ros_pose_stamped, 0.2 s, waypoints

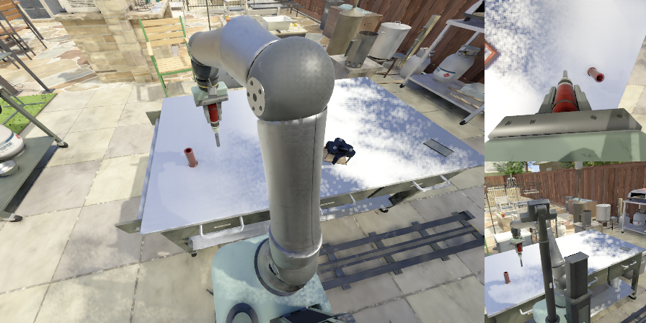R 527 119 273, -1 0 -100, -14 99 0, 34. Base. Head -13 52. Camera 6 133 653, 60 -14 -79, -23 -97 0
pose: {position: {x: 0.5265, y: 0.1191, z: 0.2731}, orientation: {x: 0.069, y: -0.998, z: -0.001, w: 0.005}}
gripper: {position: 0.0335}
base: {forward: 0.0000, left: 0.0000, turn_left: 0.000}
head: {pan: -0.234, tilt: 0.902}

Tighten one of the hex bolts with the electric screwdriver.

pose: {position: {x: 0.5179, y: 0.0656, z: 0.2761}, orientation: {x: 0.095, y: -0.995, z: -0.001, w: 0.005}}
gripper: {position: 0.0236}
